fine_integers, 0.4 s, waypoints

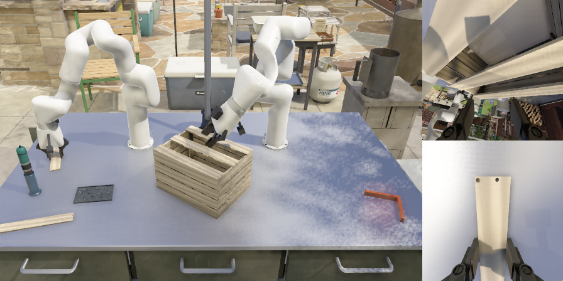R 185 -701 25, 0 0 -100, 30 -96 0, 42. L 414 7 260, 0 -61 -79, 96 22 -17, 58. Camera 1581 5 976, -85 1 -53, 1 100 0
18478,-70054,2519,31051,4698,9,4182,41398,671,25963,16008,21200,-7269,5777

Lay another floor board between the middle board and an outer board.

18507,-70051,2873,31042,4686,7,3265,42536,2152,27127,10103,22682,-12144,5777
